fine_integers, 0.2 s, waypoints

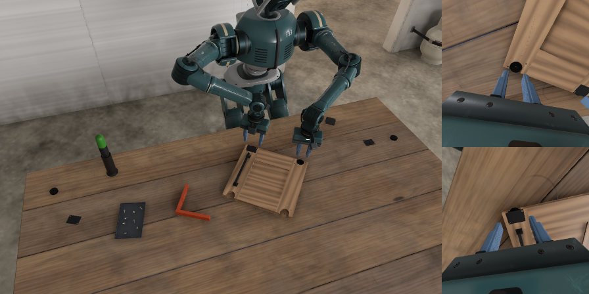R 397 -186 828, -1 -1 -100, 63 78 -1, 56. L 530 -15 830, 0 1 -100, -50 -87 0, 28. Base. Camera 1299 -617 1847, -65 21 -73, 30 95 0
39694,-18611,82781,-10524,-29563,109,5642,52993,-1512,82964,-30284,8139,82,2850,0,0,0

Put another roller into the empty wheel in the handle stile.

39691,-18606,82786,-10527,-29565,113,5642,53014,100,83849,-30280,8135,59,1811,-15,-14,0
